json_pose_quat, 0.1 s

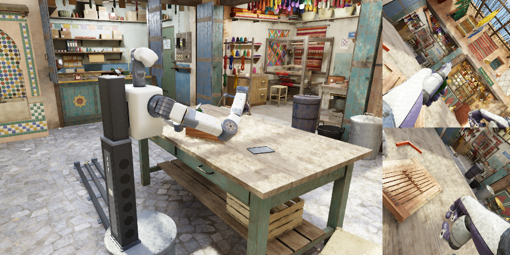R 660 -221 174, 0 0 -100, 82 57 0, 1, tips 17 35 106, 18 59 108, 6 43 74, -10 40 66, -21 39 60. L 575 9 191, 58 -78 23, -76 -62 -19, 0, tips 67 -94 79, 21 -44 86, 5 -36 78, -11 -32 73, -28 -43 76. Base. Camera -670 -1299 609, 62 73 -28, 76 -64 -1
{"right": {"position": [0.660, -0.221, 0.174], "rotation": [0.001, 0.462, 0.887, 0.000], "gripper": 0.001, "thumb": [0.017, 0.035, 0.106], "index": [0.018, 0.059, 0.108], "middle": [0.006, 0.043, 0.074], "ring": [-0.010, 0.040, 0.066], "little": [-0.021, 0.039, 0.060]}, "left": {"position": [0.575, 0.009, 0.191], "rotation": [0.283, 0.525, -0.331, 0.731], "gripper": 0.000, "thumb": [0.067, -0.094, 0.079], "index": [0.021, -0.044, 0.086], "middle": [0.005, -0.036, 0.078], "ring": [-0.011, -0.032, 0.073], "little": [-0.028, -0.043, 0.076]}, "base": [0.000, 0.000, 0.000]}

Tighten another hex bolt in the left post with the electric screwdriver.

{"right": {"position": [0.660, -0.220, 0.173], "index": [0.018, 0.059, 0.107]}, "left": {"position": [0.576, 0.009, 0.193], "rotation": [0.279, 0.527, -0.327, 0.733], "thumb": [0.064, -0.095, 0.080], "index": [0.021, -0.043, 0.082], "middle": [0.005, -0.037, 0.073], "ring": [-0.011, -0.033, 0.070], "little": [-0.028, -0.042, 0.075]}}
